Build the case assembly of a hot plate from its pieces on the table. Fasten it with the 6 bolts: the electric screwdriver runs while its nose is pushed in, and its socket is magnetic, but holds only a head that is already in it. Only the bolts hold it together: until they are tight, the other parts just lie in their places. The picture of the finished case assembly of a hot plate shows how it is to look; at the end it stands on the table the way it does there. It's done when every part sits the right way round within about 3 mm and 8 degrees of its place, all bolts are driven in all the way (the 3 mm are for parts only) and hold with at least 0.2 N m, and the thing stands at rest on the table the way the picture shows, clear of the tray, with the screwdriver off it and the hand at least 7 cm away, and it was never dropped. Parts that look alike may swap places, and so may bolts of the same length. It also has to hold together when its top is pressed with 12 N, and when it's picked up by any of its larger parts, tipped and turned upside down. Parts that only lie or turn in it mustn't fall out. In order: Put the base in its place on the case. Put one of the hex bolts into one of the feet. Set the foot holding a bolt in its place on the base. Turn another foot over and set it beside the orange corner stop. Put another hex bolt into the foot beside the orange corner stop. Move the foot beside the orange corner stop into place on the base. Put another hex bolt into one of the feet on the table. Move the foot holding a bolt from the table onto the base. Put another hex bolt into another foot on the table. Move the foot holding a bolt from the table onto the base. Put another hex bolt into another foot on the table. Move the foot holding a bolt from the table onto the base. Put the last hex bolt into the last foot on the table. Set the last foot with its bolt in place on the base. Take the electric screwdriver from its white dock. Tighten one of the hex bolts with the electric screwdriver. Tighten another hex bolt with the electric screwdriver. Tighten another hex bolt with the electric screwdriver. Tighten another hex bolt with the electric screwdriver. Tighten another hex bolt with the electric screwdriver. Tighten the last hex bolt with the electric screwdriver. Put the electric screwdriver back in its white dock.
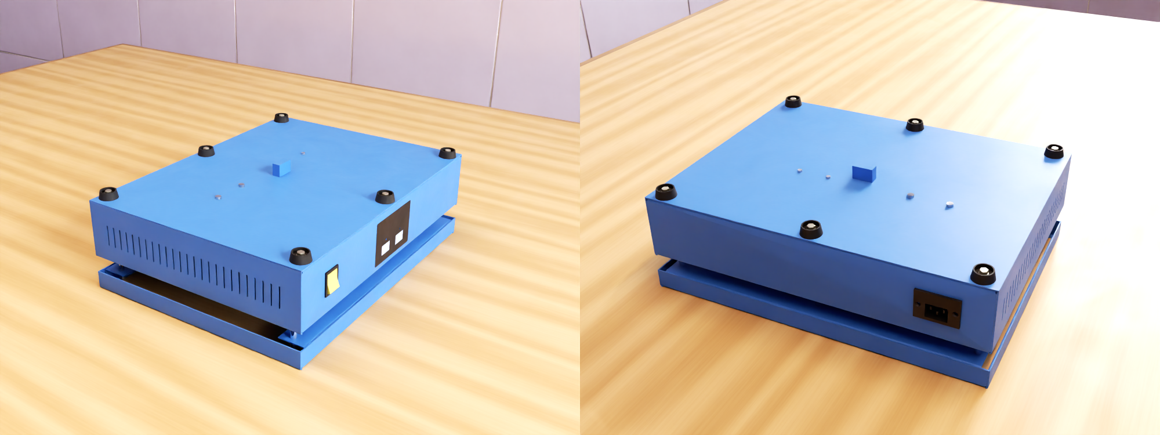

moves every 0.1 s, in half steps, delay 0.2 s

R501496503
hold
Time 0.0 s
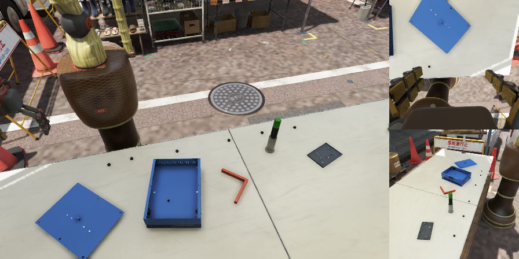C545 R343649398499600500403499478132e356504471

hold
hold
hold
R501498503
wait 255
R501500503
R501512503e500518493
R501526503e500534493
R501540503e501548496
R502548501e501556496
R501558503e501566496
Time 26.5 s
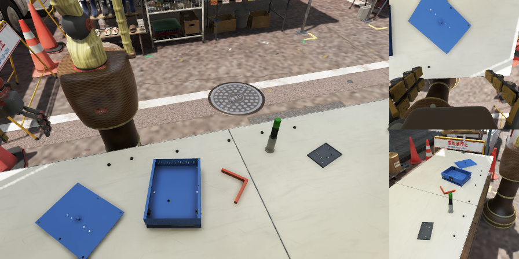C545 R343653398499600500403499478132e356509471

R501564503e501572496
R501568503e501576496
R501570503e501578496
R501568503e501576496
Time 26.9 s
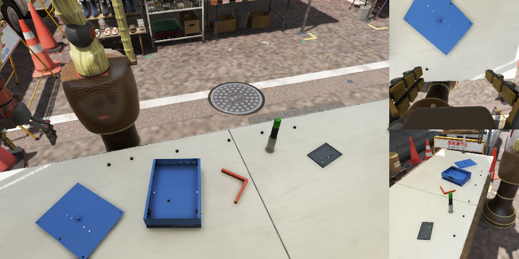C545 R343664398499600500403499478132e356519471

R501564503e501570496
R501556503e501562496
R501546503e501552496
R501532503e501540496
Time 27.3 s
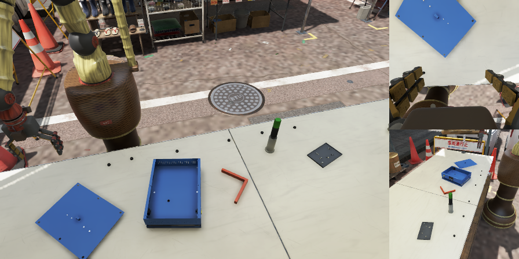C545 R343680398499600500403499478132e356536471

R499518502
hold
hold
hold
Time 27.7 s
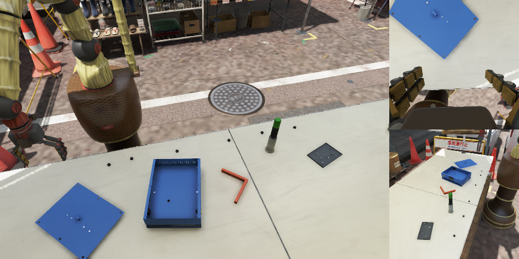C545 R343686398499600500403499478132e356541471

hold
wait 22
R501494503
R501486503
R506482495500496500460
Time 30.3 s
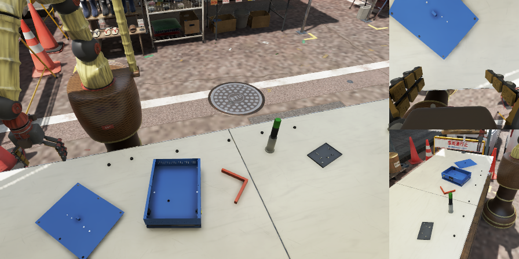C545 R343687398499600500403499478132e356541471

R518488478500486500460
R532508461500474500460
R544536443500464500500
R550558435500458500460
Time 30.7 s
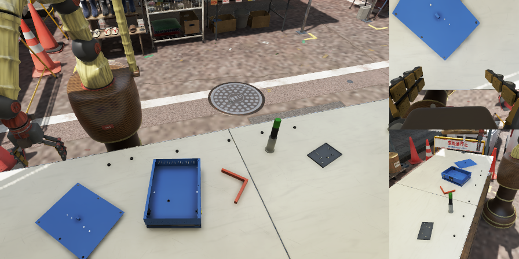C545 R346685394499600500405499469125e357542468

R550566430498456499460
R549566432496456499460
R549566432496456499460
R550568430498456499460
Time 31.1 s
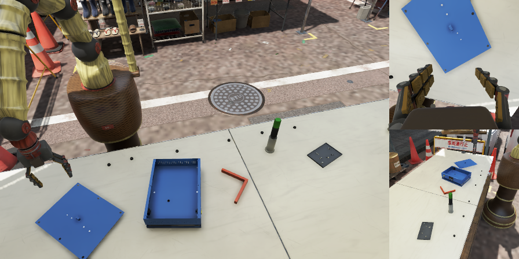C545 R356698379499600500418499442087e361553453

R550568428498456499460
R544568433498460499460
R536560447496466499464
R525550467496474499500
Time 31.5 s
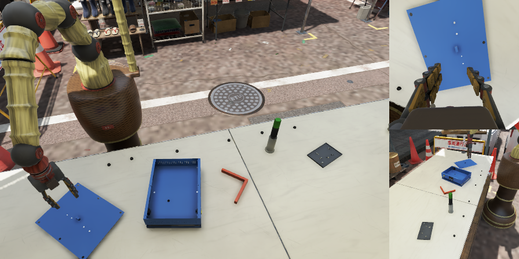C545 R364711366499600501437500423055e364564443

R514534487
R504520498
R499508502498500499500
hold
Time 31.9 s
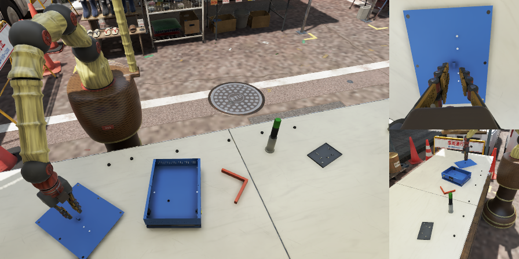C545 R369721360499600499449499414024e367575435

hold
hold
hold
hold
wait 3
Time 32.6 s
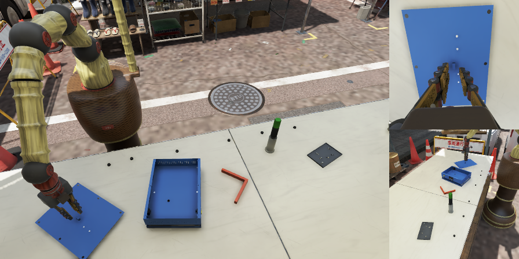C545 R369721360499600499449499414024e367576434

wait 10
R501500503
R501504503
R501516503502500504500
R502526501504500505500
R503534502504500505500
R502528501
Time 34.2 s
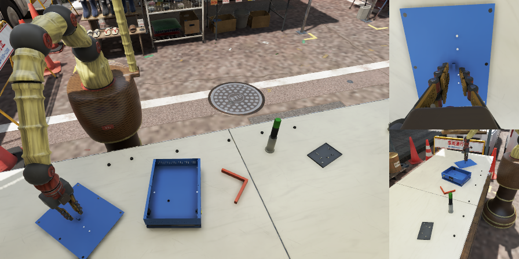C545 R369724360498600500449499414024e368577434

R501522503
R499516502
R499512502
hold
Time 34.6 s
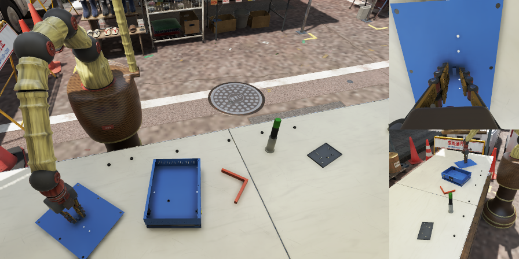C545 R370731360496600501449499414024e369583431

hold
hold
hold
hold
hold
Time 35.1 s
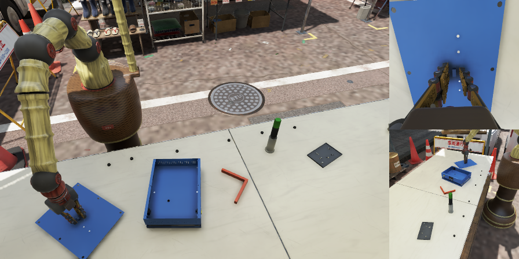C545 R370732360496600501449499414024e369584430

hold
hold
R499496502500500500476
hold
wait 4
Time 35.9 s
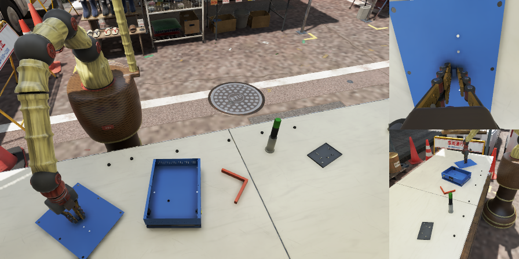C545 R369731360496600501449499414008e369584430

hold
hold
hold
R501496503
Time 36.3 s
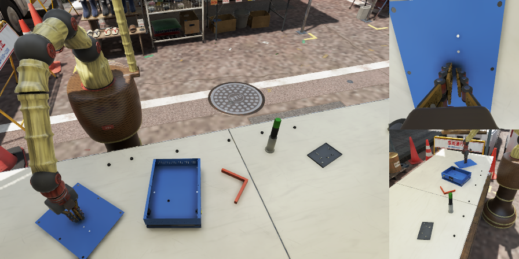C545 R369732360496600501449499414007e369584430

hold
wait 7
R499488504
R499478504
R505456503
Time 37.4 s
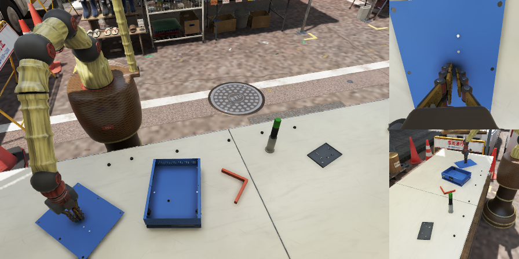C545 R369732360496600501449499414007e369584431

R515436503498504499500
R534422511498514499500
R552422519500526500500
R569428526500532500500
